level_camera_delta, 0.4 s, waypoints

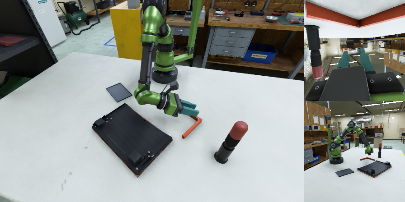R 161 444 410, 93 37 -2, -4 14 99, 30. Camera 542, -2 69 73, 100 2 0

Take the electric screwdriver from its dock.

R521430461458480534515
